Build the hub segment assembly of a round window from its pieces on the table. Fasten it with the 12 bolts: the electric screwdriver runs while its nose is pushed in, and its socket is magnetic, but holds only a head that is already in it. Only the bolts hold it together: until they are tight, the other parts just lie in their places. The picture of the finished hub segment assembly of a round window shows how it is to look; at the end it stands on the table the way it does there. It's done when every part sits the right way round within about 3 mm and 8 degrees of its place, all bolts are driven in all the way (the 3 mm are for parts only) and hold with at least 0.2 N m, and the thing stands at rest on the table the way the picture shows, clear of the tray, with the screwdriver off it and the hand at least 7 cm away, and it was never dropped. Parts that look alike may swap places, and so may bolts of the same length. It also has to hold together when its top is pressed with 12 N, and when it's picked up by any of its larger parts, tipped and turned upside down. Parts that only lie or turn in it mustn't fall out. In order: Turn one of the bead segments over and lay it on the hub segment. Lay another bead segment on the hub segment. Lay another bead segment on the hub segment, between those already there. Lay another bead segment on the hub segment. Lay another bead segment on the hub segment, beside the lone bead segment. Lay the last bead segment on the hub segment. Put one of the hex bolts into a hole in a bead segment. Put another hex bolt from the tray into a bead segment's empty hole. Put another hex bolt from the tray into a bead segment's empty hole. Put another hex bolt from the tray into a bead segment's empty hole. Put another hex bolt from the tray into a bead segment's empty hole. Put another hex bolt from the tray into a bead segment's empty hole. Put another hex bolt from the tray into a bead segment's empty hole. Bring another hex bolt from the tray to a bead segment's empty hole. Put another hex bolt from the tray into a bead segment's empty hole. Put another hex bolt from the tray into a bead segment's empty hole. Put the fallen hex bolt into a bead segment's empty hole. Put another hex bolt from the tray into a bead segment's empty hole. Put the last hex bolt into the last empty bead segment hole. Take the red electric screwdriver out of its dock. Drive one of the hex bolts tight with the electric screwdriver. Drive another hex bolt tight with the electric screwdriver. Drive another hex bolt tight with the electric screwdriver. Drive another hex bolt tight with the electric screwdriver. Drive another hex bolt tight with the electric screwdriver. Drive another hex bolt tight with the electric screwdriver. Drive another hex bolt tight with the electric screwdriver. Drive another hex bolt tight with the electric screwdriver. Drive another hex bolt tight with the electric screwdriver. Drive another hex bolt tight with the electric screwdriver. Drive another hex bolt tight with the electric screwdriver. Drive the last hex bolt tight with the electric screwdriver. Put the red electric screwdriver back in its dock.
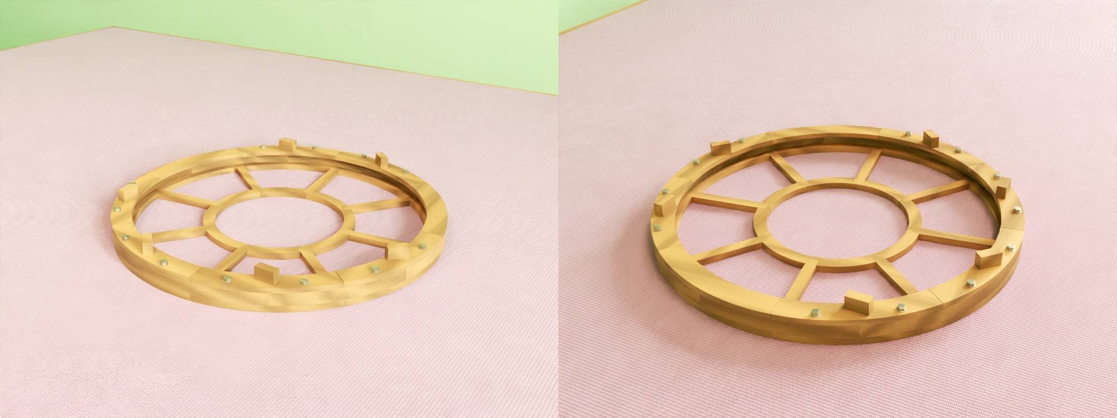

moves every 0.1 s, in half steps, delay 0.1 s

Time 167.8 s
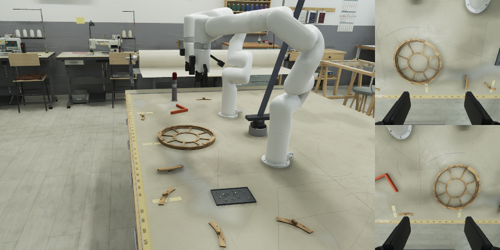C521 R504581658500600500520500402089e572523740 L516582596500600499520499402089e612523549

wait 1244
L500494500
L498486498
L492486487500498500500
L482496471500494500500
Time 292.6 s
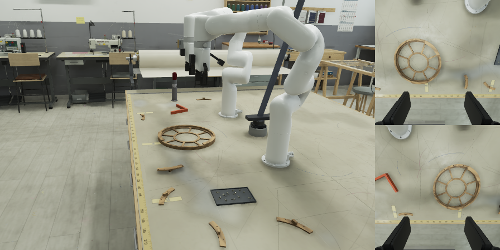C521 R504581658500600500520500402089e572523740 L516580596500600499520499402089e612523549

L472516454500488500500
L467536445500486500460
L466556439500486500460
L466564437500486500460
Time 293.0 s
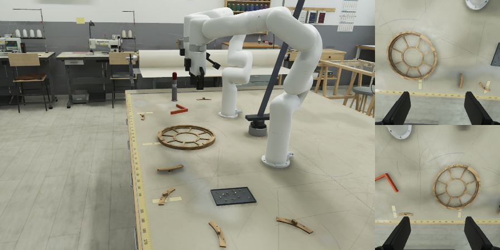C521 R504581658500600500520500402089e572523740 L510585586500600499529499404089e611522550

L472566438500486500500
L474566438500486502460
L476566438500486502460
L478572441500488500467
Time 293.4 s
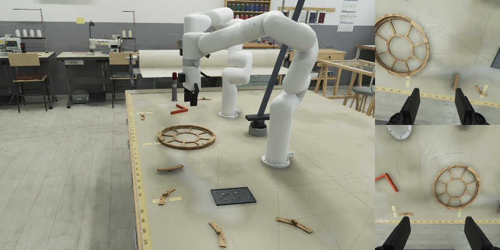C521 R504581658500600500520500402089e572523740 L504599572500600499538499408057e608522552

L477570442500488502500
L479570443500488502500
L480572441500488502500
L482574441500488500500
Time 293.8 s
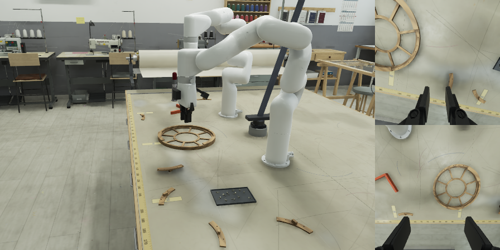C521 R504581658500600500520500402089e572523740 L499614560501600499546499411029e602521554

L483576443500488502500
L487578446498488502500
L491578450498488502500
L492574457500490502500
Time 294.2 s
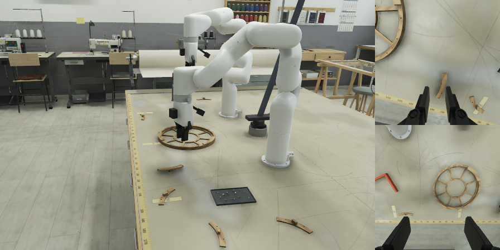C521 R504581658500600500520500402089e572523740 L496630548501600499554498416029e592522559

L495566463500490502500
L496556473500492502500
L494540485
L499526494
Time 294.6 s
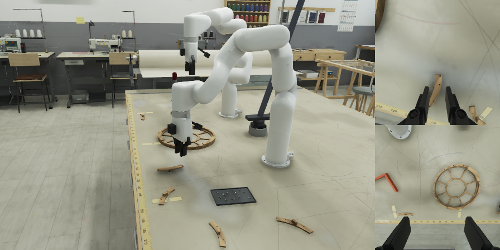C521 R504581658500600500520500402089e572523740 L495644541501600499559498420029e581525563

L498512498
L502508498500500500500
hold
hold
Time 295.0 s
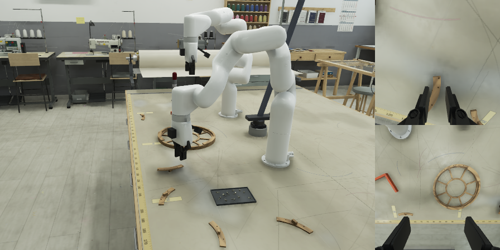C521 R504581658500600500520500402089e572523740 L495646540501600499559499420029e578526564

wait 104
L500504500
L498516500
L496526499
L496532497
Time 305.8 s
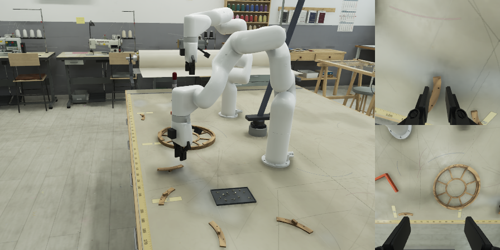C521 R504581658500600500520500402089e572523740 L495647540501600499560499420029e577526564

L496530497
L500530498
L500524500e482510512
L502522498
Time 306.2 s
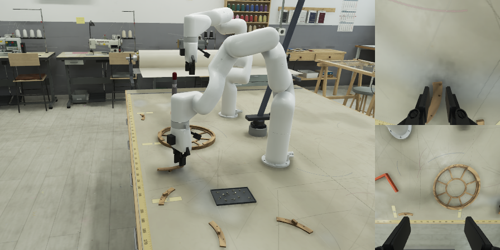C521 R504581658500600500520500402089e572523740 L494654540501600499559499420029e572528566

L500514502
L500510502
hold
L500502500
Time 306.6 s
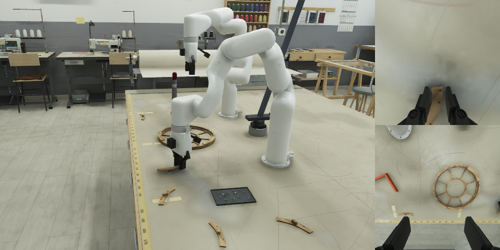C521 R504581658500600500520500402089e572523740 L494657540501600499560499420029e569530567

L500500498500500500471
hold
L500500500
hold
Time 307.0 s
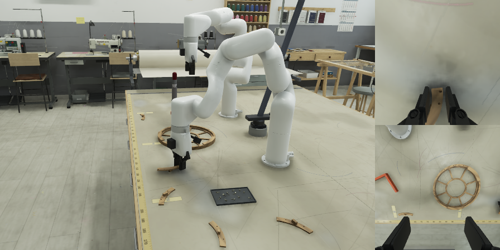C521 R504581658500600500520500402089e572523740 L494658540501600499559499420026e569530567

hold
hold
hold
hold
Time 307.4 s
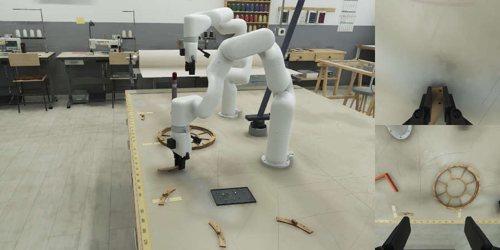C521 R504581658500600500520500402089e572523740 L494658540501600499559499420018e569530567

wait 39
R498500498500502498500 L500492500
R497502494501506494500 L500484502
R495504489502514488500 L499468506502498498500
R494506487503522480500 L500454514504496497500
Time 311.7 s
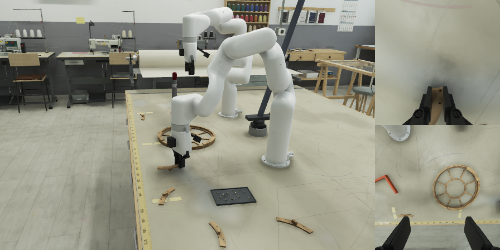C521 R504581657503600500517500401089e572523739 L494655540501600499560499420018e571529567

R489506480502530472500 L497440524512490489500
R485510474501536464460 L499432536519482482500
R486512470497542459460 L498428546525478477500
R484510468496546457460 L497428550529476476500
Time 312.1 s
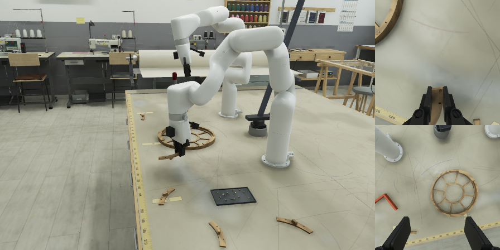C521 R502583653524597498494500400088e566521727 L494642546508599509567501426018e576526565

R482510465490546454460 L498432556533476476500
R487512464486544456460 L498436558535476477500
R484512466484548457460 L498434562537474479500
R485508462479548461460 L500434563539474481500
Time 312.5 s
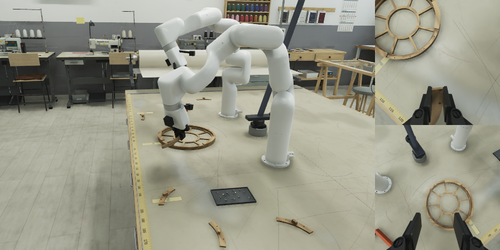C521 R498585645549584479461500408053e558523714 L494628558520592534580505440018e576527564

R483508463475546462500 L500436563541474483500
R480508465473546464500 L498438562543476484500
R483510463470546466500 L498438562544476486500
R483508463466548469500 L499438564544474490500
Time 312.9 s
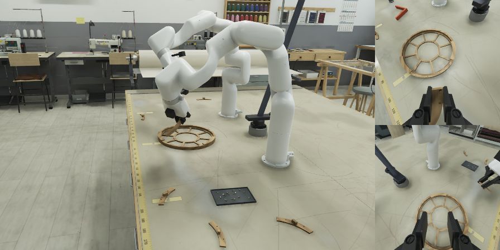C521 R495587637557563448433500426032e553524711 L494615571521576562590509458018e575527562

R483508463465548473500 L502440563543476492500
R480506465463548477500 L502442561543476494500
R484508468462546479500 L502442559545476496500
R486508472462542483500 L502440561546474500500
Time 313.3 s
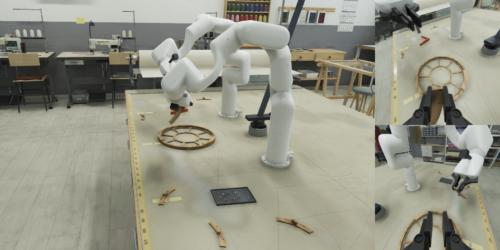C521 R491588629544535417412500453018e554523714 L494602585512552585596514478018e578525560

R489506478467536488500 L504444561546476500500
R492506483475530493500 L504446561546476502500
R495502489480522495500 L506448561546476506500
R499502494488514496500 L507452555545476508500
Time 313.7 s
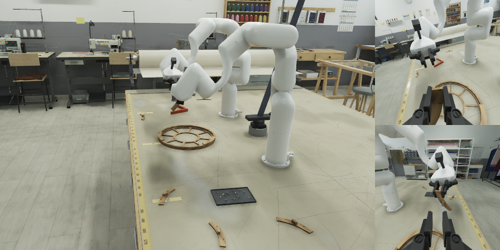C521 R488589625525513404403500475018e556523716 L495590597496522597598519500018e586523559

L506460545539480509500
R502502498498502500500 L504470531531482508500
R500502498 L504480519522488505500
L502490512514494502500
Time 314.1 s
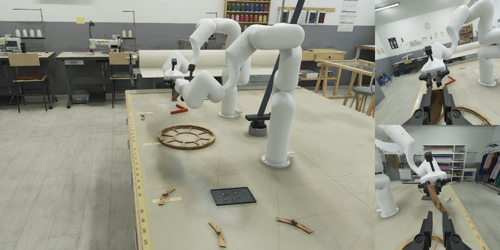C521 R488589624521509403402500479018e557523716 L496582606482496598596522518018e592522558

L501492508
L501496506502498500500
hold
hold
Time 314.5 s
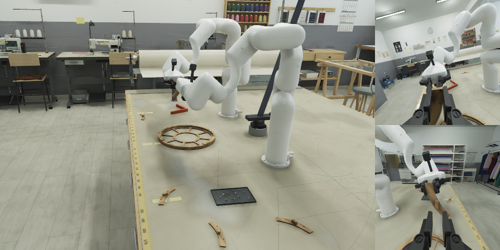C521 R488590624521509403402500479018e556523716 L496580607480492598595522522018e593522558

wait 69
R503500494
R504502484500500498500
R507502477499498496500
R505502474499498496500
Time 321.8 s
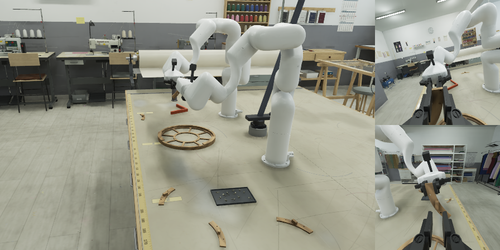C521 R488590623521509403402501479018e556523716 L496580607480492598595522522018e594522558

R505500474499498496500
R507502475
R507502477500500498500
R505500478500500498500
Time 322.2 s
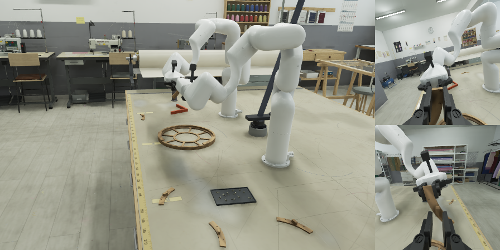C521 R490590618523508403403503478018e555523713 L496580607480492598595522522018e594522558

R504502482
R504502488
R501500492
R501500494
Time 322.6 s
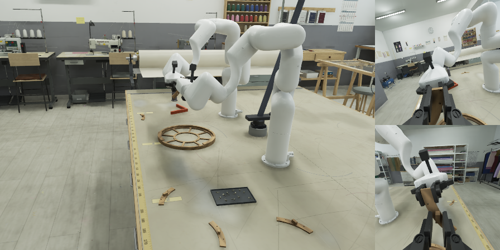C521 R490590614523508403403504477018e555524711 L496580607480492598595522522018e594522558

hold
hold
R500500500500500500482
hold
hold
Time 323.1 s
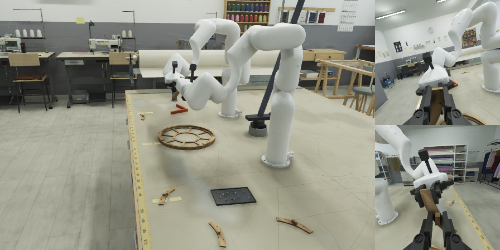C521 R491590613523508403403504478018e554524711 L496581607480492598595522522018e594522558

hold
hold
hold
hold
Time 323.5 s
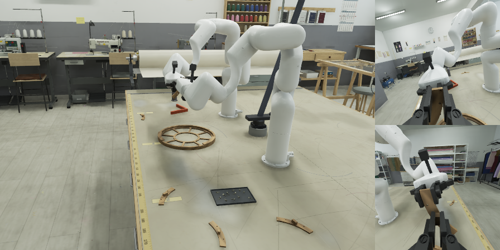C521 R491590613523508403403504478007e554524711 L496581607480492598595522522018e594522558

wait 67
L500500500500500500514
L500500500500500500510
hold
hold
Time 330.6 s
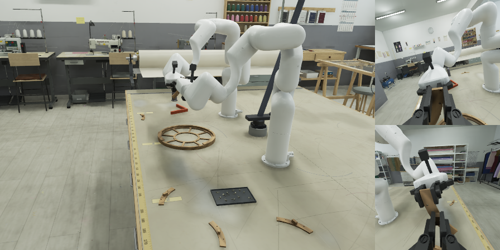C521 R491590613523508403403504478007e554524711 L496581607480492598595522522019e593522558

hold
hold
hold
L501502496
L501502490
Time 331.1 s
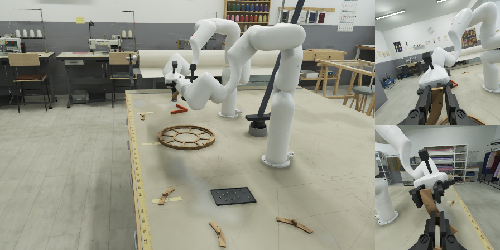C521 R491590613523508403403504478007e554524711 L496581607480492598595522521029e593522558

L502502484
L505502480
L509504465
L509508445
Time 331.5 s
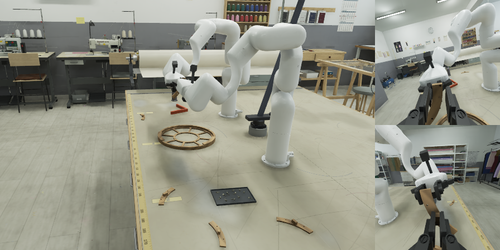C521 R491590613523508403403504478007e554524711 L497581604480492598595522521029e593522558

R501504504502498500500 L508514426490498497500
R501510510504496503500 L507520416481496493500
R499516520514490504500 L506522408471494492500
R500524526523484507500 L508526410463494487495
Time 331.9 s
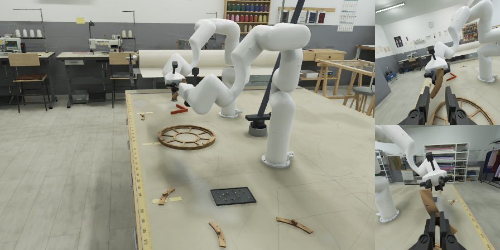C521 R491592614525510404403504476007e554524711 L499585587477502597595521522029e594522556

R501532536531476512500 L508522412461494487500
R500542546538470515500 L510524411461492487500
R499548554540468517500 L515528417463494489506e530500490
R502552557543466522500 L518528414463492489500
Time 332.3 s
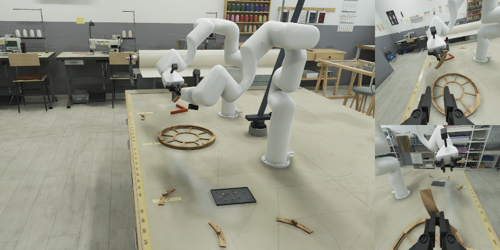C521 R491599623539535414408503460007e553524710 L501590569473530592596518522024e601521554

R504556559543466526500 L519528418465482487500
R502556557541464528500 L519526418467472488500
R505558555538466529500 L521526422470464486500
R505556551536468531500 L522526426472462484500
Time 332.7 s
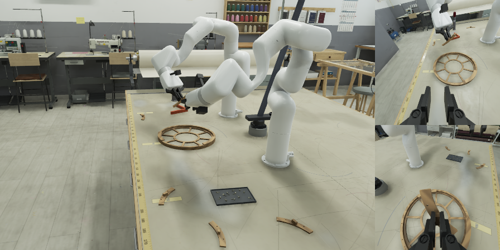C521 R492611635547564440421502439007e551525708 L505596551464553577593516533024e611522553

R505556551534468533500 L526524427474458484500
R507562553534466535500 L530524425474456482500
R505560553529466536500 L532522428476456481500
R505558553527468538500 L532522430479456479500
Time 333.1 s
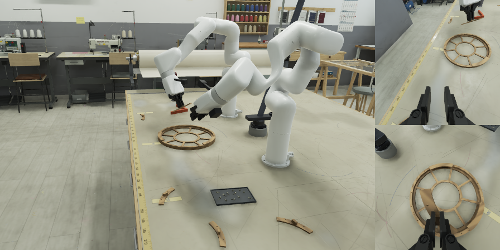C521 R492623646540586468436501423007e553524709 L511601535452570553581514557024e624524557

R507562551525468540500 L533524432481456479500
R506564545523470539500 L535526434483456478500
R507566539519470539500 L537526432485452476500
R506564533515474536500 L537526434487452476500
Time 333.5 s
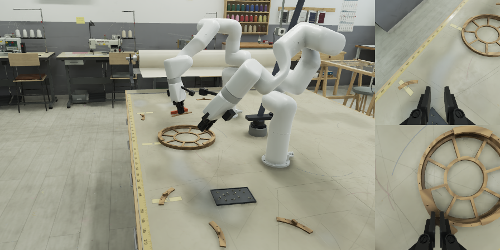C521 R493637657519598491455501411007e558523713 L518606519451583526560511579024e630526564

R504558527512478532500 L539526433489450476500
R506550517509484523500 L541526433491450475500
R503534508504492513500 L541524437495450475500
R503522504 L542524439497450477500
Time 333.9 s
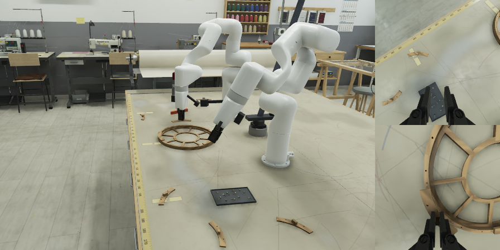C521 R494648662500600500468500405007e559522713 L526611505460592504530509595024e627525571

R500510500 L544522439499450478500
R500504498 L546522442501450476500
L548524444503448478500
L549526448505450480500
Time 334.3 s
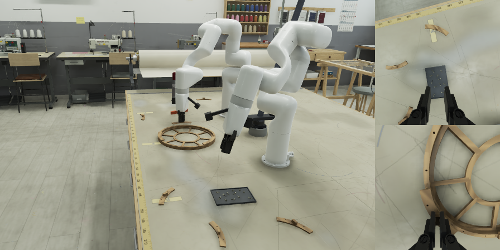C521 R494650662499600500468500405007e558523712 L536615491477597492494507600024e618523572

L549524450507450481500
L551524450506448483500
L551524450508446485500
L553526451510444485500
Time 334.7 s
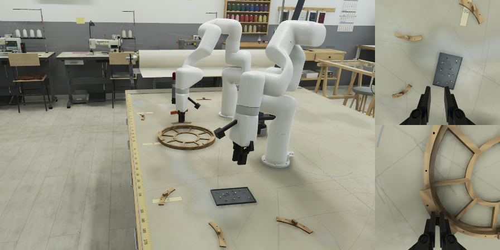C521 R494650662499600500469500405007e558523712 L547620480493599491458505590024e610522568

L550524456510446487500
L552524457509446491500
L552524459506446497500
L554528459504446501500
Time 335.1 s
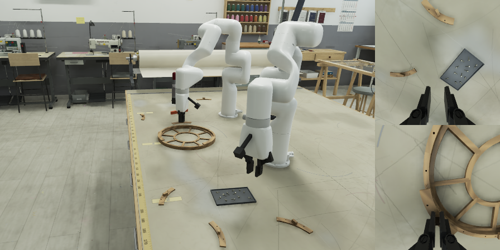C521 R494650662499600500469500405007e558523712 L558626470503600498426504567024e603521559

L556528459502442502500
L556526461500442502500
L556526461500442502500
L555530465500442502500
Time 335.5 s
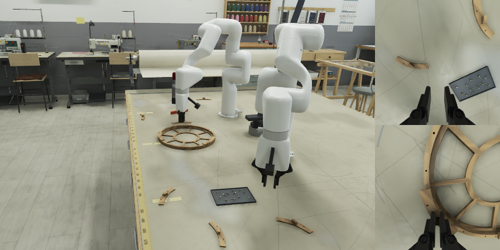C521 R494650662499600500469500405007e558523712 L570631462502600500405502530024e601522552

L553532469500442502500
L555532469498440502500
L550532474498442502500
L543532478500446502500
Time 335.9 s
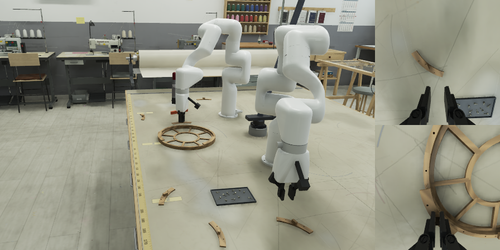C521 R494650662499600500469500405007e558523712 L582638455500600500401500486024e599523545

L533530482500458502500
L526528485498470500500
L515524492498484500500
L508518497500494500500
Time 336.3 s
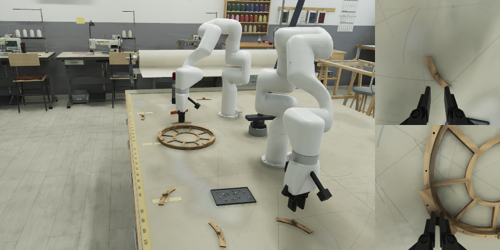C521 R494650662499600500469500405007e558523712 L589645451500600500409500458024e598525539

L502510498
L498506500
hold
hold
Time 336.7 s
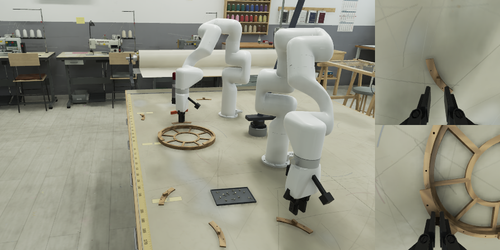C521 R494650662499600500469500405007e558523712 L589647451499600500410500457024e597525537

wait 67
R500502500
R498506500
R498510500
R498510498
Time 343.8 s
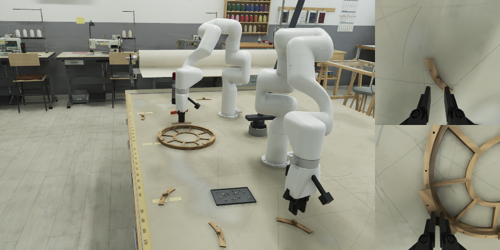C521 R494650662499600500469500405007e558523711 L589647451499600500409500458024e597525537

R500510498498500500500
R500506498
R502504498
R503502496
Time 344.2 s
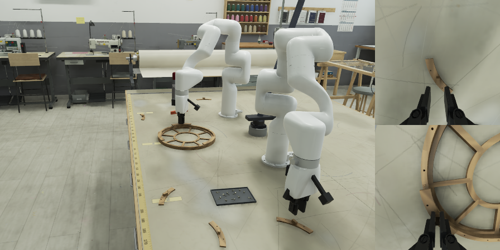C521 R494652662500600500469500405007e557523709 L589647451500600500409500458024e597525537

R501502496
hold
R501500496
hold
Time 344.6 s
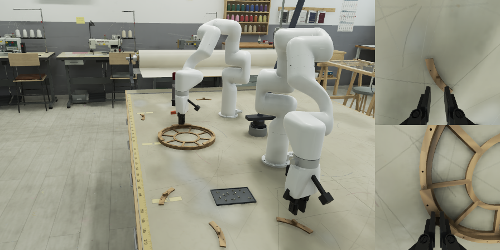C521 R494653661500600500469500405007e557524709 L589647451499600500409500458024e597525537

R500502498
R500504500
R500506500e502502488
R500508500
